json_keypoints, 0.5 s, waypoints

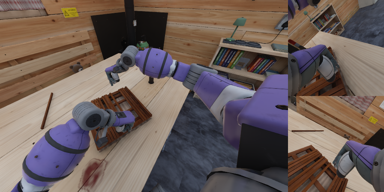R 637 -169 148, 6 18 -98, 94 31 11, 0, tips 21 44 81, 17 48 125, 6 43 75, -10 40 66. L 379 -116 60, 0 1 -100, 2 100 1, 0, tips 21 -44 80, 18 -48 125, 6 -44 74, -10 -40 66. Base. Head -37 45. Camera 167 -49 499, 56 -42 -71, -60 -80 0
{"right": {"points": [629.8, -190.3, 266.2, 627.3, -172.1, 147.2, 646.2, -166.0, 149.4], "thumb": [21.0, 44.3, 80.8], "index": [17.1, 48.2, 124.7], "middle": [6.0, 43.5, 74.7], "ring": [-9.7, 40.2, 66.2]}, "left": {"points": [379.0, -116.7, 179.5, 379.6, -105.6, 59.6, 379.2, -125.6, 59.4], "thumb": [21.1, -43.9, 80.3], "index": [17.5, -47.9, 124.6], "middle": [6.2, -43.6, 74.3], "ring": [-10.2, -40.4, 65.9]}, "base": [0.0, 0.0, 0.000], "head": [-0.644, 0.789]}

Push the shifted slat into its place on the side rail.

{"right": {"points": [707.8, -126.5, 208.2, 698.3, -128.5, 88.2, 717.8, -123.6, 88.2], "thumb": [21.0, 44.2, 80.7], "index": [16.7, 48.1, 124.6], "middle": [6.0, 43.5, 74.6], "ring": [-9.8, 40.2, 66.2]}, "left": {"points": [379.1, -116.4, 179.5, 379.6, -105.6, 59.6, 379.3, -125.6, 59.5], "thumb": [21.1, -43.9, 80.0], "index": [17.5, -48.0, 124.8], "middle": [6.2, -43.5, 73.8], "ring": [-10.2, -40.5, 65.7]}, "base": [0.0, 0.2, 0.000]}
